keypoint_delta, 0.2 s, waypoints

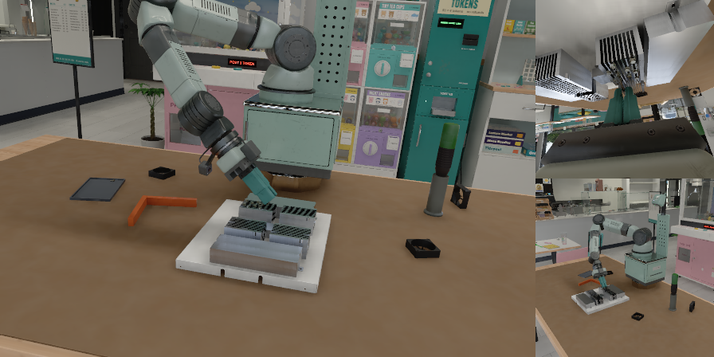R 23 339 861, 68 70 -20, 29 -1 96, 6. Camera 428, 2 33 94, 100 -7 0

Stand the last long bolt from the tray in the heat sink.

R500506500502500504499500496
